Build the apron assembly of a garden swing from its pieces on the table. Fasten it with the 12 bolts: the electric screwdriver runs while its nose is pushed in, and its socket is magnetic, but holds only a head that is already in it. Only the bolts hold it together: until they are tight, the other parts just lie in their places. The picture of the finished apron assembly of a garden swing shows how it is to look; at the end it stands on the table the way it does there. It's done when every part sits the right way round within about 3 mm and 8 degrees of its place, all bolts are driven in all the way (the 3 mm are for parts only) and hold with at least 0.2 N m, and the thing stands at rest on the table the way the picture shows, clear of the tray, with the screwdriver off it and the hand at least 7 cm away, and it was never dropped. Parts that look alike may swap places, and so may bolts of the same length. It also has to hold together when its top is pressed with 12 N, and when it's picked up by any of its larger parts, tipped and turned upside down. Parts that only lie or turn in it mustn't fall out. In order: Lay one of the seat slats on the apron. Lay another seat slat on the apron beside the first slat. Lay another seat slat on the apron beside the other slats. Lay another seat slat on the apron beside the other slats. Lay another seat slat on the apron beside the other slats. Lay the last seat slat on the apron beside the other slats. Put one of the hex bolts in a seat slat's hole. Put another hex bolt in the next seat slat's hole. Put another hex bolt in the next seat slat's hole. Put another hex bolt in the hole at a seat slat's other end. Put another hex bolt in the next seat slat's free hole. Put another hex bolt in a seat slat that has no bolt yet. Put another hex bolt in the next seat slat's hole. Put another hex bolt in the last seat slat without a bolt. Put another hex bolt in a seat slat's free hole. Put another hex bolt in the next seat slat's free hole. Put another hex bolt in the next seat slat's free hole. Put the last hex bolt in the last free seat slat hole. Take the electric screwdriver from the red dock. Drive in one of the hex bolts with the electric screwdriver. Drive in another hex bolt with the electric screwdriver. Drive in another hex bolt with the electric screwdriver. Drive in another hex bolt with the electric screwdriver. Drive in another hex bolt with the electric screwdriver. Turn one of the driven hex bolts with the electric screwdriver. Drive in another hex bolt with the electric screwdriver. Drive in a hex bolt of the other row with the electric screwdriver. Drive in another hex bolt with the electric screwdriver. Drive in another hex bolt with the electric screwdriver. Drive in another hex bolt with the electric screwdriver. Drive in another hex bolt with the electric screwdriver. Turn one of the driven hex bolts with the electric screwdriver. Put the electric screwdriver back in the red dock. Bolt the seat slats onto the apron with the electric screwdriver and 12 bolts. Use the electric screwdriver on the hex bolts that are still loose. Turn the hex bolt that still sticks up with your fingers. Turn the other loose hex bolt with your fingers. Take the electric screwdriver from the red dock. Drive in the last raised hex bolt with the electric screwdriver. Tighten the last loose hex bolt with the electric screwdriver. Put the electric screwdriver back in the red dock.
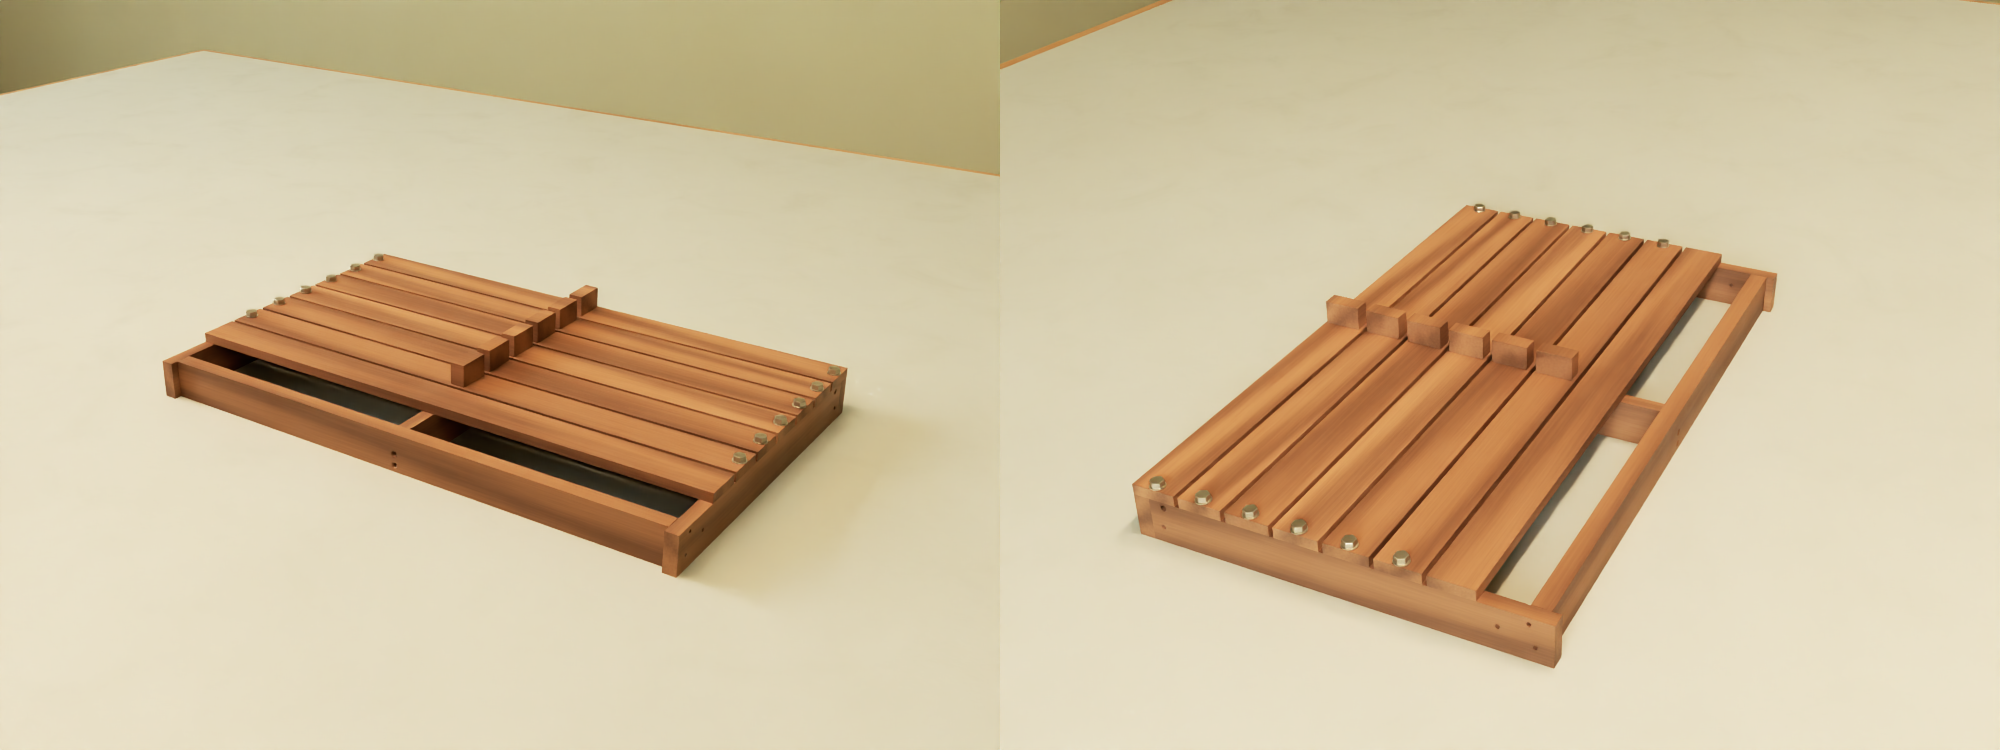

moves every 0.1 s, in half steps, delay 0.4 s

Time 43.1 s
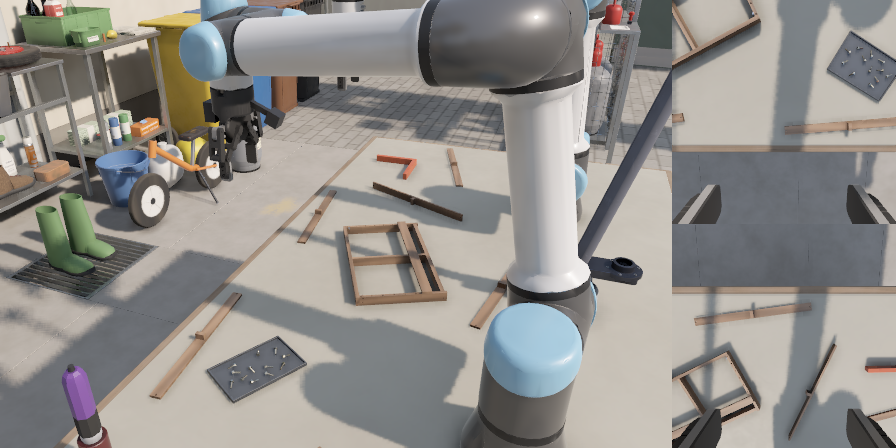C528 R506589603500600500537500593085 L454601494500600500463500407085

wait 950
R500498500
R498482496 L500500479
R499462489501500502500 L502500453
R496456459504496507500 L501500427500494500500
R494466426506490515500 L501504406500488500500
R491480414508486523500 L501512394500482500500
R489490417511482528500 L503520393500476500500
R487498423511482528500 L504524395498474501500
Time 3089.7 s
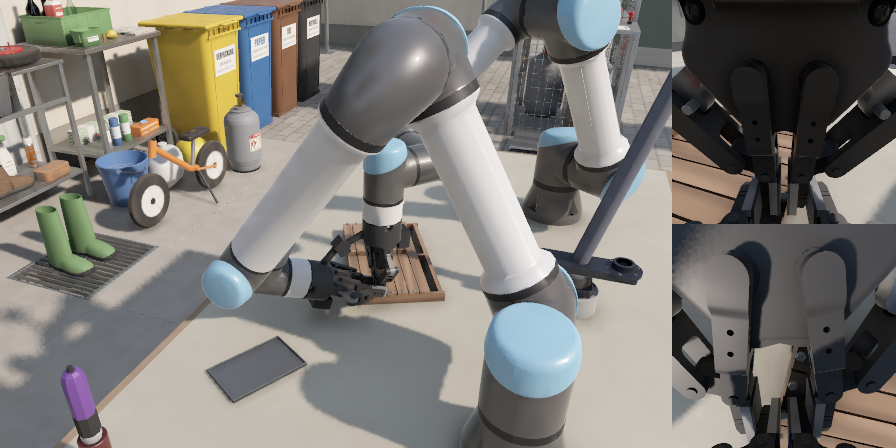C528 R520663488499600500468499595005 L519662488588534533535500406030

hold
R505540502
R505540502500494500500
R505538502
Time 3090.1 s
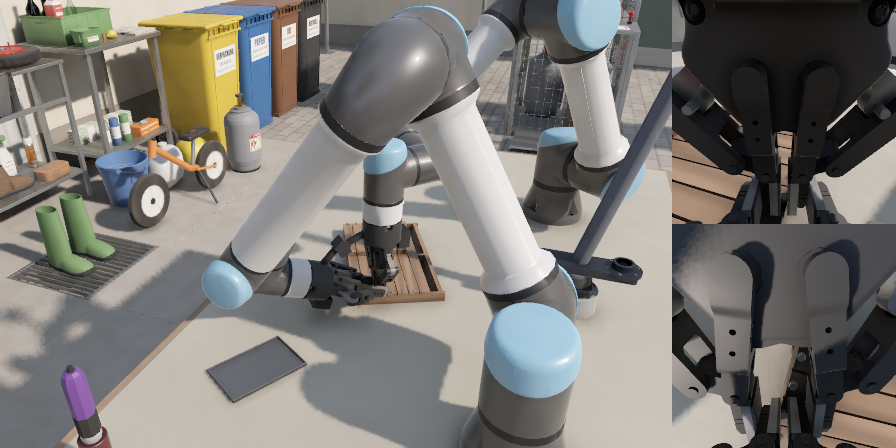C528 R520663488499600500467499594005 L519662488588534533535500406030

hold
hold
hold
R505540502499494498500
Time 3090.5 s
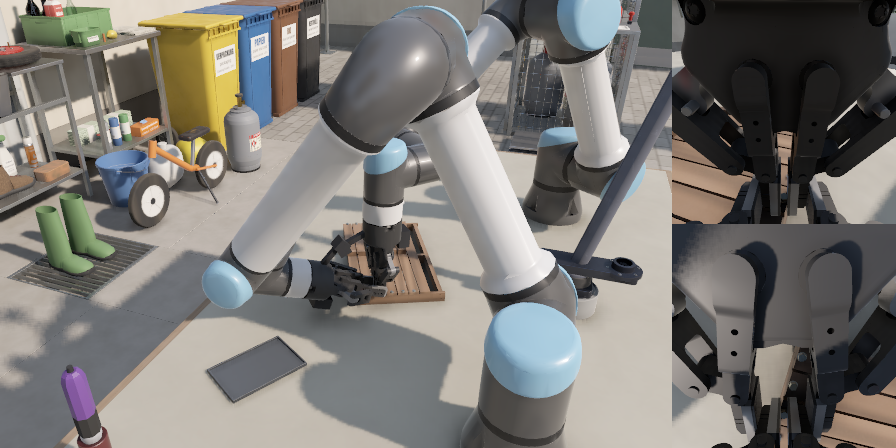C528 R520663488499600500466499594005 L519662488588534533535500406030

hold
hold
R506538503500494500500
hold
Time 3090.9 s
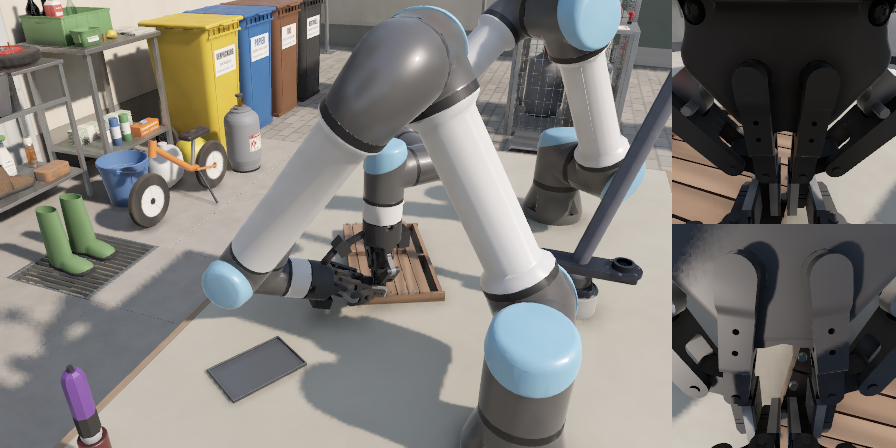C528 R520663488499600500465499594005 L519662488588534533535500406030

R506540503
hold
hold
R506540503502494499500
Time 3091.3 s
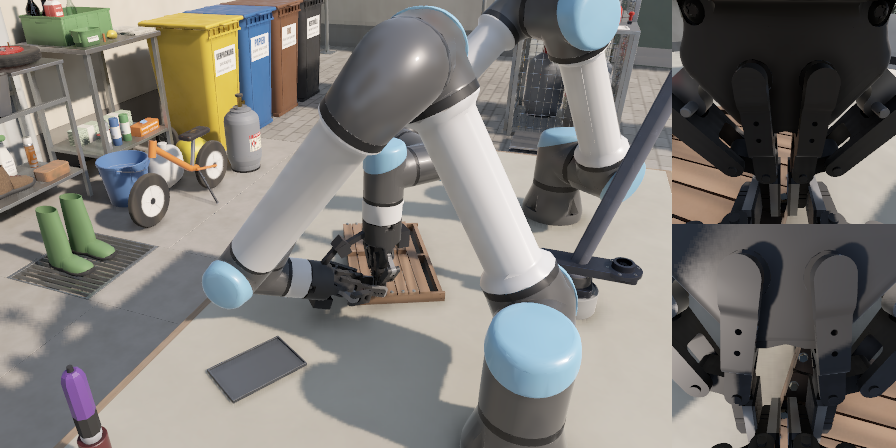C528 R520663488499600500464499593005 L519662488588534533535500406030

hold
hold
hold
R506538503500494500500
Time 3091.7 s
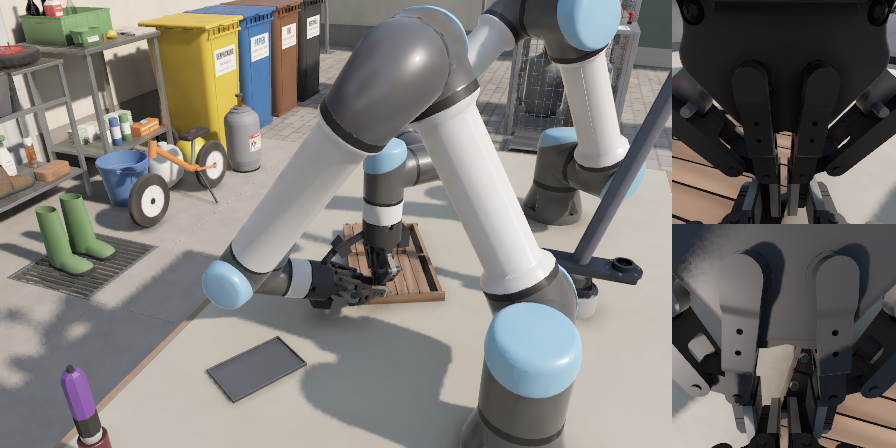C528 R520663488499600500463499593005 L519662488588534533535500406030

hold
R506540503
hold
R506540503502494499500
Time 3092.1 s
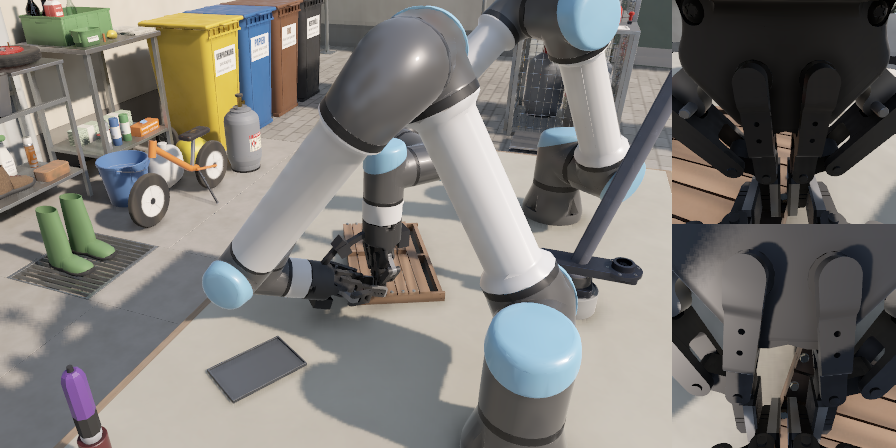C528 R520663488499600500462500593005 L519662488588534533535500406030

R506538503
hold
R506540503
hold
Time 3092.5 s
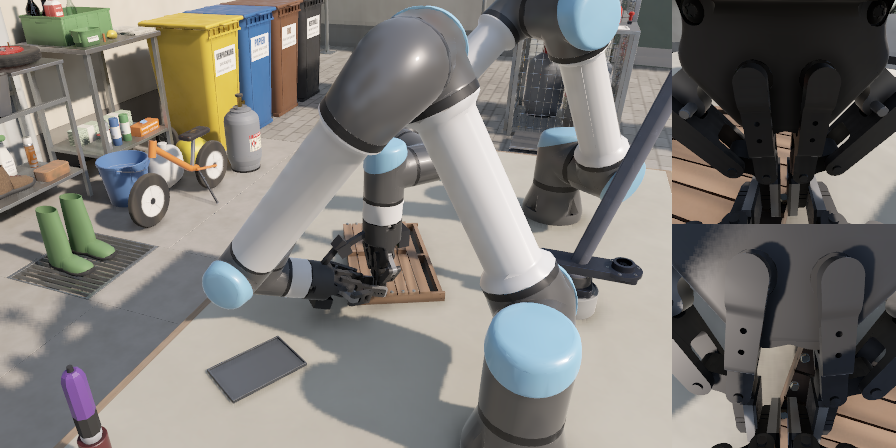C528 R520663488499600500461499592005 L519662488588534533535500406031

R506540503502494499500
hold
hold
hold
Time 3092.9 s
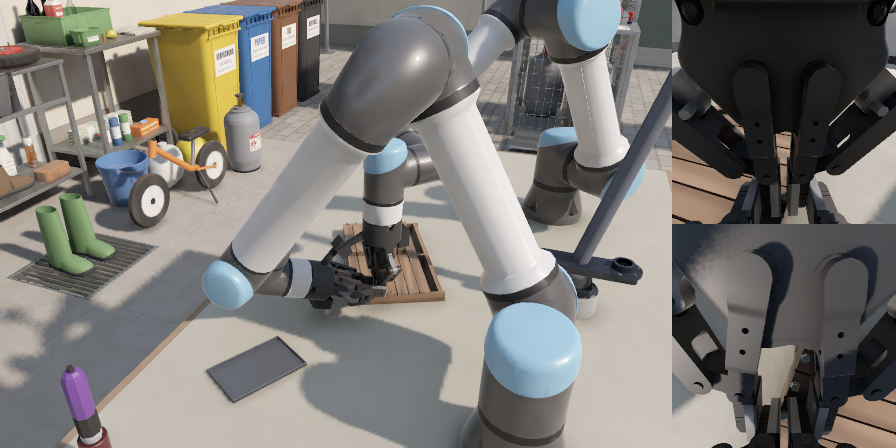C528 R520663488499600500461499592005 L519662488588534533535500406031

R506538503502494499500
hold
R506540503
R506540503500494500500
